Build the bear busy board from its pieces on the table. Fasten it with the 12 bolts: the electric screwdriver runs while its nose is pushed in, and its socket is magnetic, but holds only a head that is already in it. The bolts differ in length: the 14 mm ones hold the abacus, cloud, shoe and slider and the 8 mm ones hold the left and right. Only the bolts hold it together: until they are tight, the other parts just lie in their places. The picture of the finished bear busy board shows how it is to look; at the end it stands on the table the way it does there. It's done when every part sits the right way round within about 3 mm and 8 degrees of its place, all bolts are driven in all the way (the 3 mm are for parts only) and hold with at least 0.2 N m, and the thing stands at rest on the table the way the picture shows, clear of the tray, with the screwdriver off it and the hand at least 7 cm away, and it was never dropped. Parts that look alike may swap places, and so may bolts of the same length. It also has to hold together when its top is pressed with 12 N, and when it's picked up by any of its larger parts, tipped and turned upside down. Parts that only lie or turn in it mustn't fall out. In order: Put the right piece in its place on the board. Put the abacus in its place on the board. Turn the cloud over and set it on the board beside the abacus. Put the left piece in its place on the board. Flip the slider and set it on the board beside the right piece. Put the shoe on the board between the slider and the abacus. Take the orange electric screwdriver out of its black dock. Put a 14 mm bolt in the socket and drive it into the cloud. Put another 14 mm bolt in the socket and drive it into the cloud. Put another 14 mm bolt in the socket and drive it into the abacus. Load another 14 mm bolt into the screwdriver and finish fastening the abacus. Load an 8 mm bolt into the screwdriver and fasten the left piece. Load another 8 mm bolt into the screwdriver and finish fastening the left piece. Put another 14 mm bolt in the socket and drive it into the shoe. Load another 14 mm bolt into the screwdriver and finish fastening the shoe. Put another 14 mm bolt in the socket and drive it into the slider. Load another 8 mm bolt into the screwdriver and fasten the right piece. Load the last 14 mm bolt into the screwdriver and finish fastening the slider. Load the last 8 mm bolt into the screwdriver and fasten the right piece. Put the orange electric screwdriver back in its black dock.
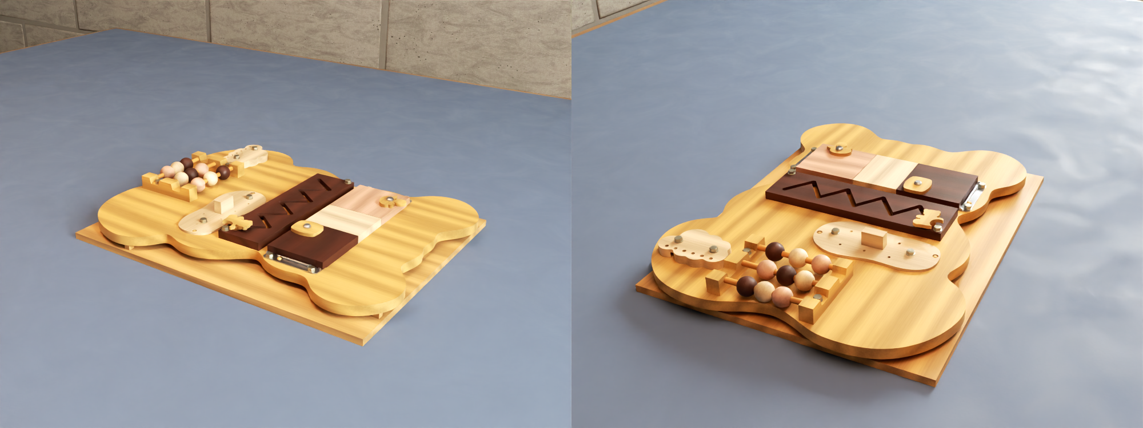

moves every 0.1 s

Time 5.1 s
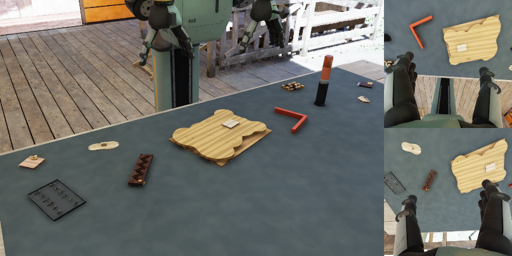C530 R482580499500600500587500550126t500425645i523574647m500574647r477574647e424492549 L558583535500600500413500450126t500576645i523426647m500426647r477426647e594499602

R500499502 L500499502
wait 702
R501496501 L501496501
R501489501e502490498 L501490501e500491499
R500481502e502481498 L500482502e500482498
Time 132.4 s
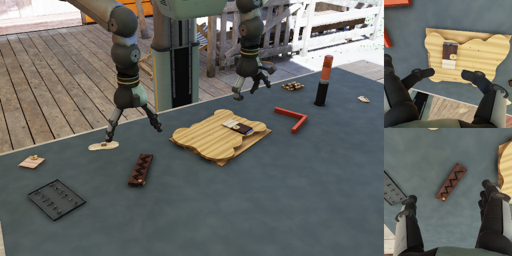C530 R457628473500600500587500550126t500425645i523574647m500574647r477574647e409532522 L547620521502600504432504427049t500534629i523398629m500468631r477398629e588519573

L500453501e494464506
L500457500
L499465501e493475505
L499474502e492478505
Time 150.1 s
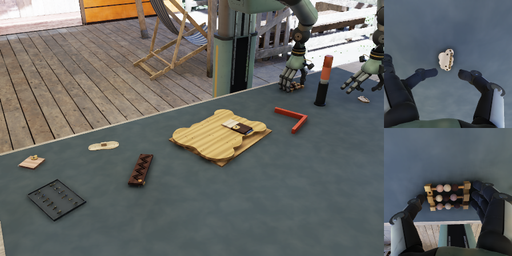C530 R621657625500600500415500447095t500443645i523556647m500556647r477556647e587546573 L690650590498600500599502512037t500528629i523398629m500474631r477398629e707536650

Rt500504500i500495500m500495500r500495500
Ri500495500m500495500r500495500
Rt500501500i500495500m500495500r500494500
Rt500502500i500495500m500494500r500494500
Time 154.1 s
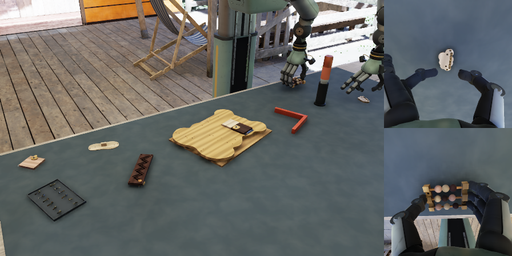C530 R621650625501600500415500447079t500449645i523545647m500545646r477545646e587541572 L690650590498600500599502512037t500528629i523398629m500474631r477398629e707536650

R491473491500503500500
R482478481500506500500
R472487471500508500500
R466493465500510500500
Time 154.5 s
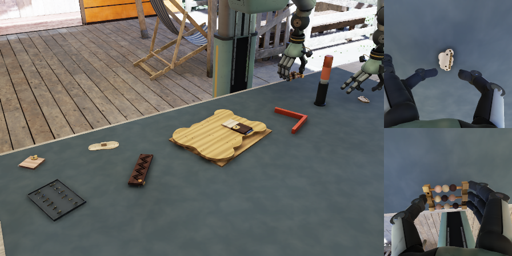C530 R614641617501600500411500454079t500449645i523545647m500545647r477545646e576534565 L690650590498600500599502512037t500528629i523398629m500474631r477398629e707536650

R465495462500511500500
R465497461500511500500e448491479
R465499461500511501500
R465499461500511501500
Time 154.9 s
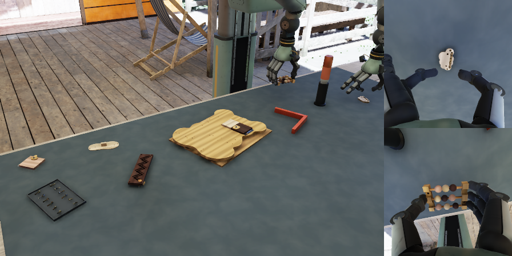C530 R598639600500600500405500470079t500449645i523545647m500545647r477545646e553530555 L689650590498600500599502512037t500528629i523398629m500474631r477398629e707535650

R464499461500511500500
R465499461500512500500
R467500461500512500500
R467499461500511500500
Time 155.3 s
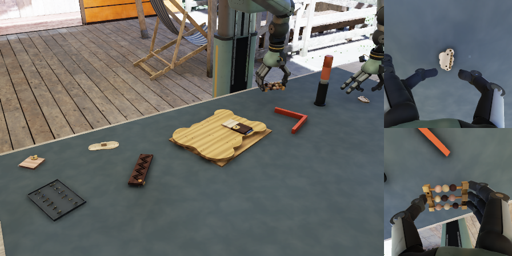C530 R583639582501600500401501487079t500449645i523545647m500545647r477545646e527529553 L689650590498600500599502512037t500528629i523398629m500474631r477398629e707535650

R464497461500511501500e444502507
R464497461499512501500
R465499462499512500500
R465500461499511500500
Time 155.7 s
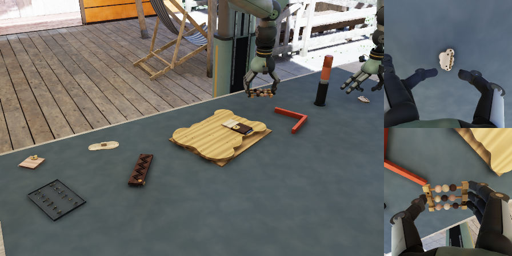C530 R568639565500600500400500505079t500449645i523545647m500545647r477545646e504530558 L689650590498600500599502512037t500528629i523398629m500474631r477398629e707536650

R465501462500511500500
R466500462500511500500e468508514
R465499462500512500500
R465499464500512501500
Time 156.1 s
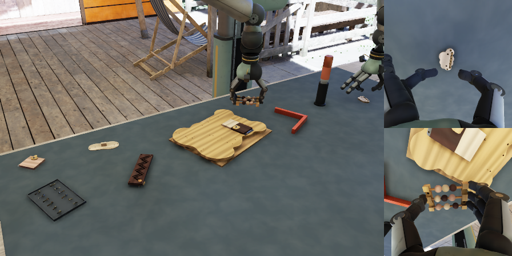C530 R552639548501600501402501522079t500449645i523545647m500545647r477545646e488532565 L689650590498600500599502512037t500528629i523398629m500474631r477398629e707535650

R466498465499511501500
R466498464499511500500
R466499462499512500500
R465499460500512500500
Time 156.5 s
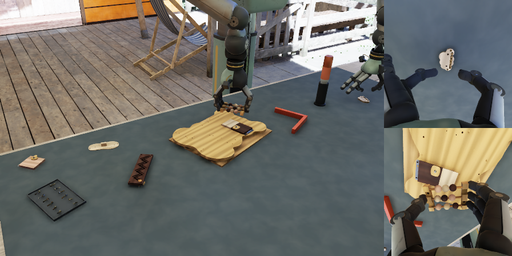C530 R536639532501600500408500539079t500449645i523545647m500545647r477545646e482533569 L689650590498600500599502512037t500528629i523398629m500474631r477398629e707536650

R465498461500511500500t500520499
R465497461499511501500
R465496461499512501500
R466496462500512500500
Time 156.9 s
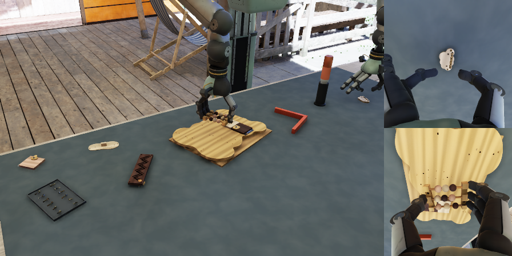C530 R520638514500600500416500554079t500449645i523545647m500545647r477545646e482534569 L689650590498600500599502512037t500528629i523398629m500474631r477398629e707536650

R466497464500511500500
R470501467499510501500
R477507474499508501500e523504487
R485513483499505501500 Le500502499
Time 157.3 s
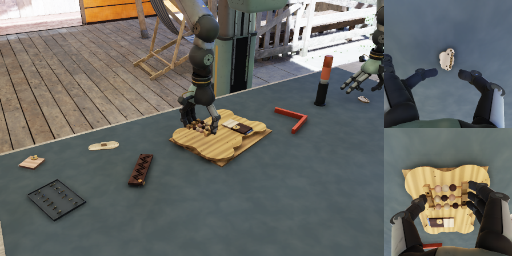C530 R507640499501600501425500566079t500449645i523545647m500545647r477545646e489535564 L689650590498600500599502512037t500528629i523398629m500474631r477398629e707535650

R495517494e513510493
R498513500
hold
R500500503
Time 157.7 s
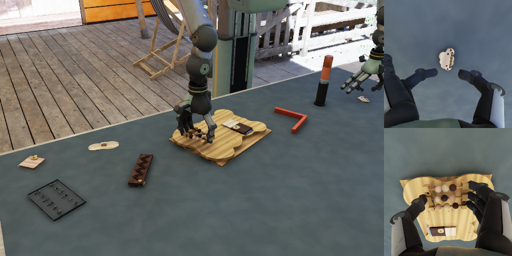C530 R505645497500600500426500567079t500449645i523545647m500545647r477545646e492538563 L689650590498600500599502512037t500528629i523398629m500474631r477398629e707536650

hold
hold
hold
hold
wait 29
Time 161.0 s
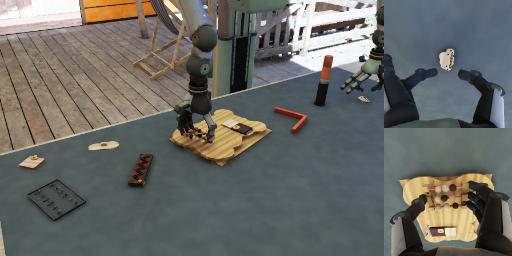C530 R505645497500600500426500567079t500449645i523545647m500545647r477545646e492538563 L689650590498600500599502512037t500528629i523398629m500474631r477398629e707536650

R499500502500501499500
R498503504
R497506505500501500500
R498507505
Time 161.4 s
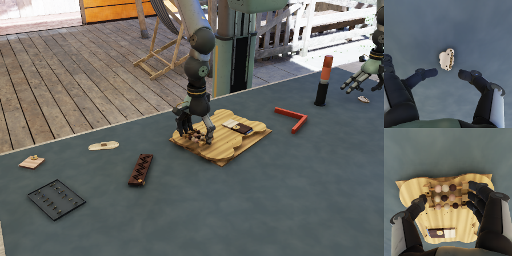C530 R504648498501600500427500568079t500449645i523545647m500545647r477545646e491539563 L689650590498600500599502512037t500528629i523398629m500474631r477398629e707536650

R499506504500501500500
R500503503
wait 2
Ri500490499
hold
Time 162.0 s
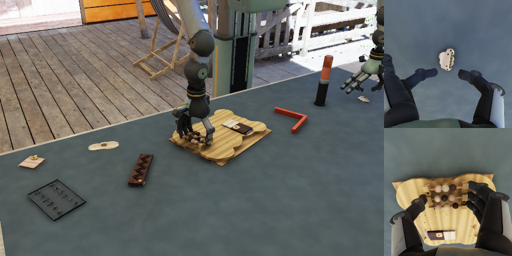C530 R504649499501600501428500569079t500449645i523545647m500545647r477545646e491540563 L689650590498600500599502512037t500528629i523398629m500474631r477398629e707536650

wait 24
Rm500490499
hold
hold
hold
hold
hold
hold
hold
hold
hold
hold
hold
hold
R500500502
R500503501
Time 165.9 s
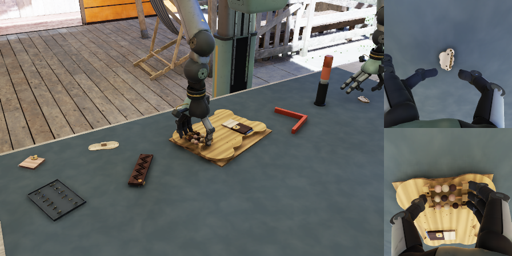C530 R504649499501600501428500569079t500449645i523545646m500545646r477545646e491540563 L689650590498600500599502512037t500528629i523398629m500474631r477398629e707536650

R501505500499499501500
R501504500
R501502501500500500500r500490499
R501501502
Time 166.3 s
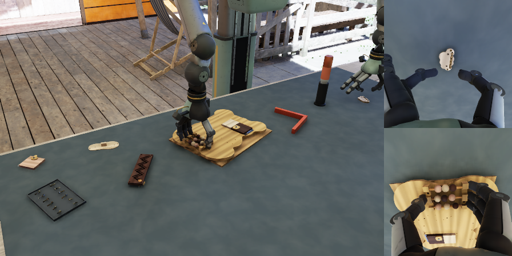C530 R504652498500600500427500568079t500449645i523545646m500545646r477545646e493541563 L689650590498600500599502512037t500528629i523398629m500474631r477398629e707536650

hold
R501500501
hold
Rt500521500
hold
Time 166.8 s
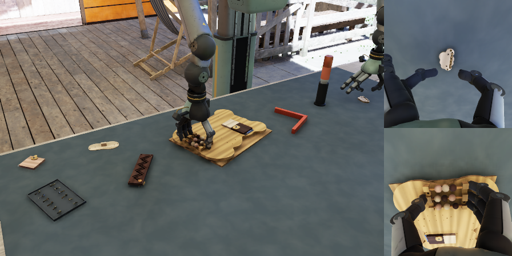C530 R504652498500600500427500569079t500449645i523546646m500546646r477546646e493541563 L689650590498600500599502512037t500528629i523398629m500474631r477398629e707536650

hold
hold
Rt500520499
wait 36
Rt500512500i500493500m500494500r500493500
Rt500502500i500499500m500499500r500499500
Rt500499500i500501500m500501500r500501500
R500499501
Rt500499500i500501500m500501500r500501500
Rt500499500i500501500m500502500r500501500
Rt500496500i500504500m500505500r500504500
R500499502t500495500i500506500m500509500r500506500
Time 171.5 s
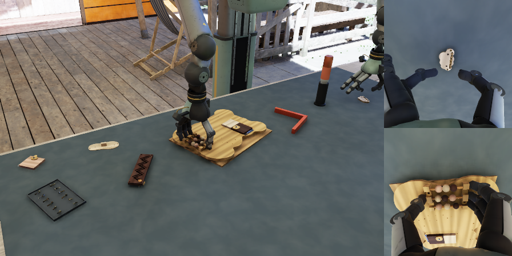C530 R505652498500600500427500569083t500446645i523549646m500547646r477549646e493541563 L689650590498600500599502512037t500528629i523398629m500474631r477398629e707536650

Rt500497500m500510501
R500499502t500499500m500510501
Rt500501499i500501500m500511500r500501500
Rt500501500m500511500
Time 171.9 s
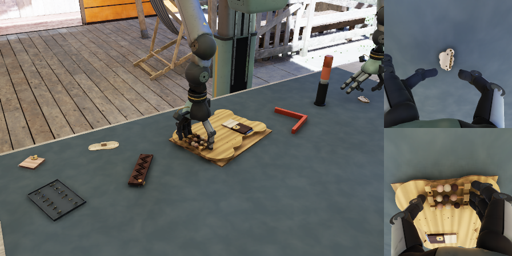C530 R505651498500600500427500568087t500444645i523553646m500549647r477553646e493541562 L689650590498600500599502512037t500528629i523398629m500474631r477398629e707536650

Rt500501500m500512500
Rm500512499
R499500504m500509499
R500497502m500498499
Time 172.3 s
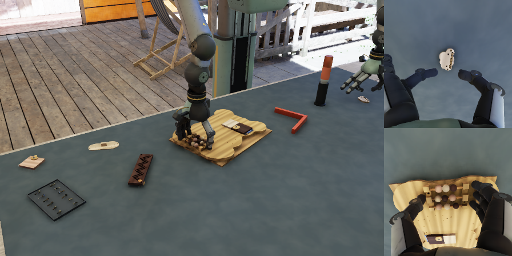C530 R504652499500600500427500568097t500445645i523553646m500560646r477553646e493541563 L689650590498600500599502512037t500528629i523398629m500474631r477398629e707536650

R500494501m500494500
R500491501m500494500
R500488501
R500483502
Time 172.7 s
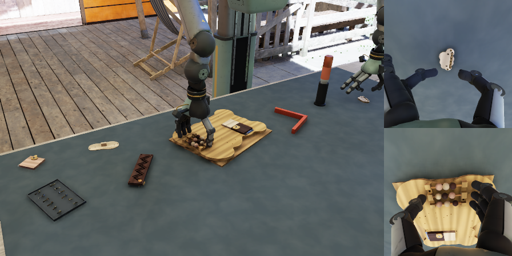C530 R504649498500600500427500569091t500445645i523553646m500554646r477553646e492540563 L689650590498600500599502512037t500528629i523398629m500474631r477398629e707536650

R500477502
R500472502
R499472502
R500477502
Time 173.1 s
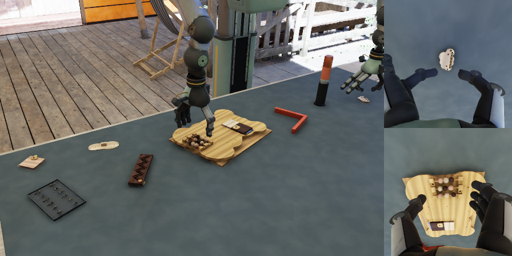C530 R504638499500600500427500569091t500445645i523553646m500554646r477553646e488535565 L689650590498600500599502512037t500528629i523398629m500474631r477398629e707536650

R501485501
R501492501
hold
hold
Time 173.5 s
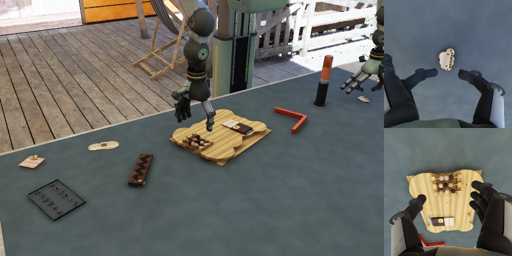C530 R504634499500600500427500569091t500445645i523553646m500554646r477553646e487534565 L689650590498600500599502512037t500528629i523398629m500474631r477398629e707536650

hold
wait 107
L500502501
L499510501
L498516501
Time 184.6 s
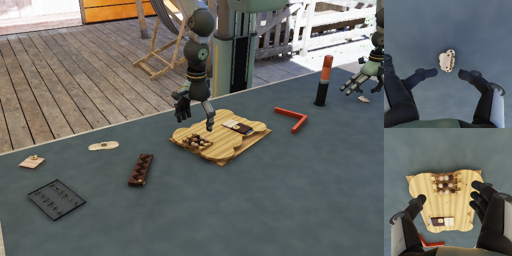C530 R504635499500600500427500569091t500445645i523553646m500554646r477553646e487534565 L689653590498600501599502512037t500528629i523398629m500474631r477398629e707537649

L498516501499500499500
L499514501
L499512502
L500510502
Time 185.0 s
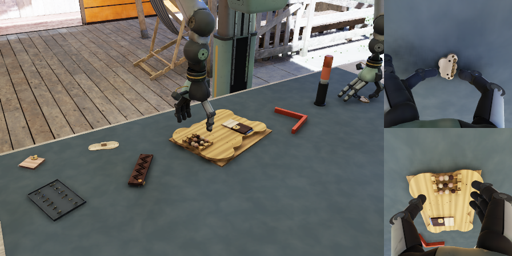C530 R504635499500600500427500568091t500445645i523553646m500554646r477553646e487534565 L688659590499600500599501512037t500528629i523398629m500474631r477398629e706541648

L500507502
L500503501
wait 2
Lt500497500m500503500
Lt500495500m500505500
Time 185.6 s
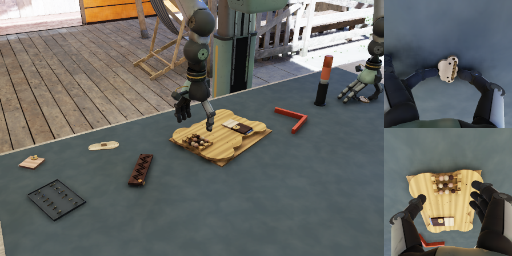C530 R504635499500600500427500569091t500445645i523553646m500554646r477553646e487534565 L688660590499600500599501512037t500528629i523398629m500474631r477398629e706543648

Lt500495500m500505500
Lt500496500m500505500
Lt500500499m500503499
Lt500496497i500503503m500510495r500501502
Lt500491495i500505504m500517491r500504503
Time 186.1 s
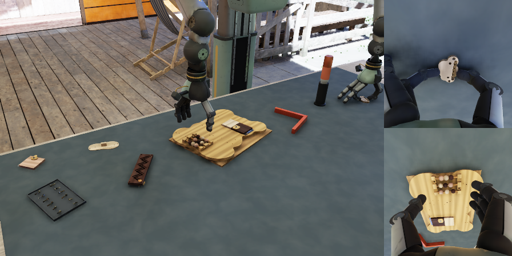C530 R504635499500600500427500569091t500445645i523553646m500554646r477553646e487534565 L688660590499600500599501512029t500525629i523398629m500478630r477398629e706543648

Li500506505m500515492r500506505
Lt500490495i500506505m500515493r500506505
Lt500489495i500506505m500516493r500506505
Li500507505m500517492r500506505
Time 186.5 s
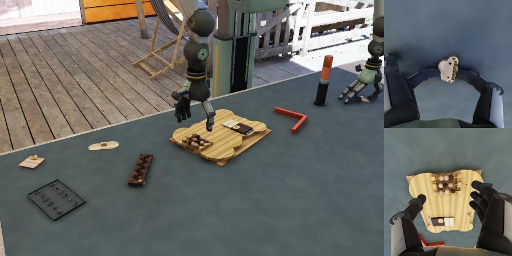C530 R504635499500600500427500569091t500445645i523553646m500554646r477553646e487534565 L688660590499600500599501512028t500524629i523404635m500479630r477404634e706543648

Lt500488495m500518492r500507505
Lt500487494i500507505m500519491r500507504
Li500507504m500520490r500507504
Lt500486493i500507504m500521489r500507504
Li500507504r500507504
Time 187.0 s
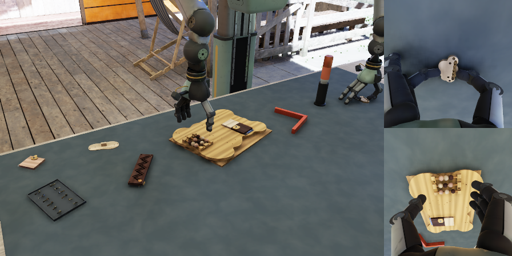C530 R504635499500600500427500569091t500445645i523553646m500554646r477553646e487534565 L688660590498600499599502512028t500524629i523408637m500479631r477409637e706543648

L502501502i500507504
Lr500507504
Li500507504
Lr500507504
Li500507504
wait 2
Li500507504
hold
L503499502
L503497502
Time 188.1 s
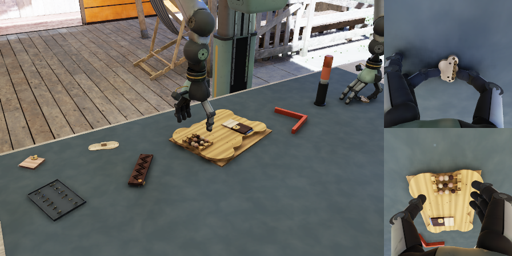C530 R504635499500600500427500569091t500445645i523553646m500554646r477553646e487534565 L688659590498600499599502512028t500524629i523412640m500479631r477413640e706542648

L502494502i500507504r500506503
L501488501i500506503r500506503
L500481501i500506503r500505503
L499474502i500505503
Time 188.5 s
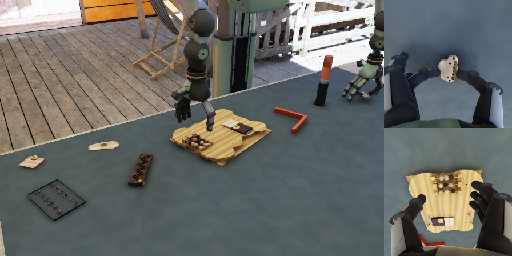C530 R504635498500600500427500568091t500445645i523553646m500554646r477553646e487534565 L688653590499600499599501512028t500524629i523419643m500479631r477419643e707539649

L500466501r500503502
L500460500r500503502e502476503
L499455500
L499452500i500501500
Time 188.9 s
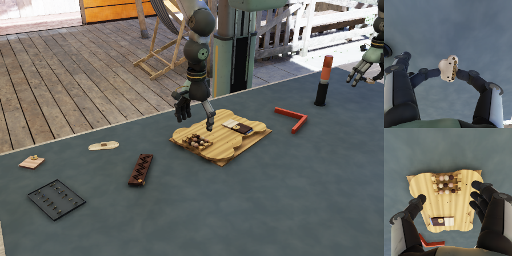C530 R504635499500600500427500569091t500445645i523553646m500554646r477553646e488532565 L688635590499600499599501512028t500524629i523422645m500479631r477422645e709529652

L499451501
L500451501e498473506
L500451501
L500453501
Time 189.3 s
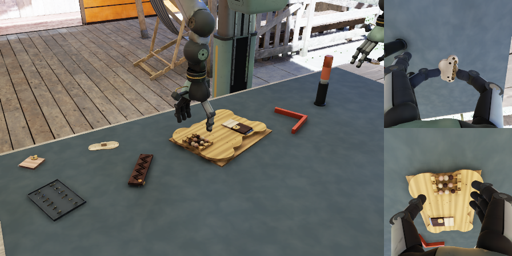C530 R504635499500600500427500568091t500445645i523553646m500554646r477553646e487534565 L688614589499600499599501512028t500524629i523423645m500479631r477422645e709518656

L500453500e494471504
L501462502e491470502
L501471501
L500482501
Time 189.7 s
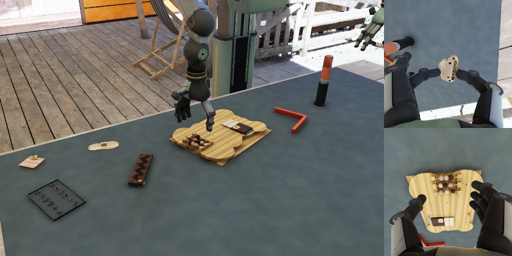C530 R504635499500600500427500569091t500445645i523553646m500554646r477553646e487534565 L688599590499600499599501512028t500524629i523423645m500479631r477422645e707506659

L500492501
hold
hold
hold
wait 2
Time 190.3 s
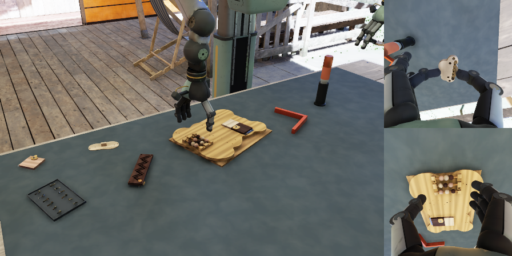C530 R504635499500600500427500568091t500445645i523553646m500554646r477553646e487534565 L688598589499600500599501512028t500524629i523423645m500479631r477422645e707505659

hold
B500499500
B500495500
B500488500
B500481500
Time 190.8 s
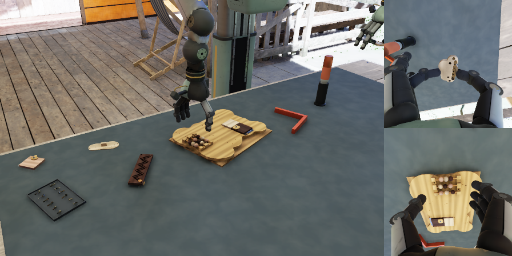C530 R503634498500600500427500569091t500445645i523553646m500554646r477553646e485534564 L686598589499600499599501512028t500524629i523423645m500479631r477422645e705505658

B500475500
B501468500
B501461500
B501456500
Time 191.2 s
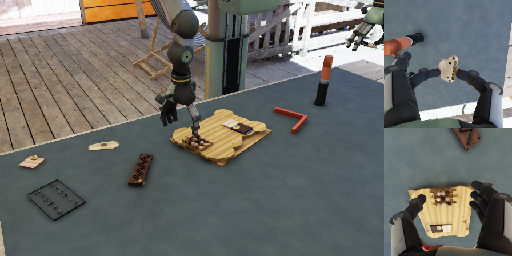C530 R491634491500600500427500569091t500445645i523553646m500554646r477553646e474534557 L674598581499600499599501512028t500524629i523423645m500479631r477422645e693505651

B501451500
B501446500
B500442500
B500439500
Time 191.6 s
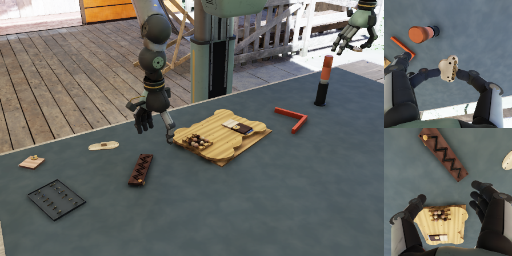C530 R471634479500600500427500568091t500445645i523553646m500554646r477553646e454534545 L654598570499600500599501512028t500524629i523423645m500479631r477422645e673505639

B501438500
B501435500
B501435500
B501433500
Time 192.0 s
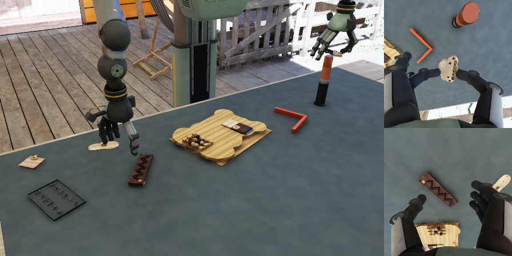C530 R446634464500600500427500569091t500445645i523553646m500554646r477553646e429534531 L630598555499600500599501512028t500524629i523423645m500479631r477422645e649505625

B501434500
B501433499
B501436500
B501438500
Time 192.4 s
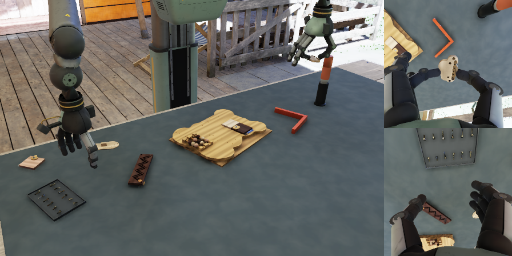C530 R421635450500600500427500569091t500445645i523553646m500554646r477553646e404534517 L604598540499600500599501512028t500524629i523423645m500479631r477422645e624505610

B500443500
B500447500
B501451500
Lm500520489 B501455500
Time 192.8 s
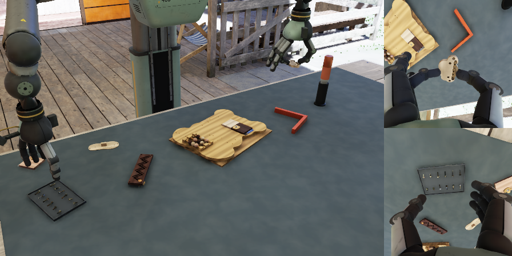C530 R401635438500600500427500568091t500445645i523553646m500554646r477553646e384534505 L584598529499600500599501512028t500524629i523423645m500479631r477422645e604505599

B501461500
B500467500
B500474500
B500480500
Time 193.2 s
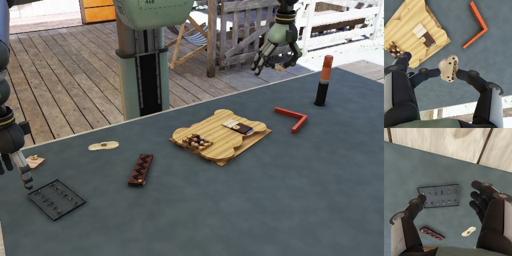C530 R388635430500600500427500569091t500445645i523553646m500554646r477553646e371534497 L571598521499600500599501512028t500524629i523423645m500479631r477422645e591505591

B500487500
hold
hold
hold
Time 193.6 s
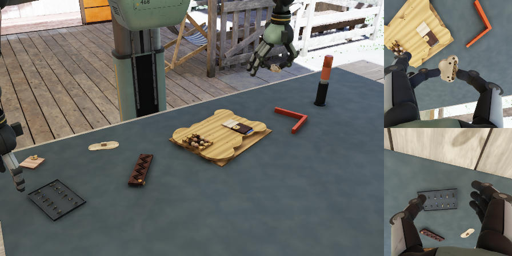C530 R385635429500600500427500569091t500445645i523553646m500554646r477553646e368534496 L568598519499600500599501512028t500524629i523423645m500479631r477422645e588505589

hold
hold
Lt500486492
hold
